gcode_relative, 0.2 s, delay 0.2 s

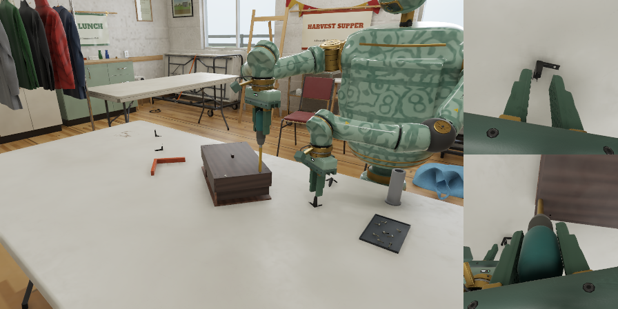R 530 -239 244, 0 0 -100, -26 -97 0, 34. L 455 -79 59, 0 0 -100, -48 -88 1, 22. Base. Camera 1270 287 515, -70 -61 -36, -65 76 -1

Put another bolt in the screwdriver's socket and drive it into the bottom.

T1 G91 G1 X0.3 Y0.5 Z-0.3 A0.0 B0.0 C0.0 S24.3
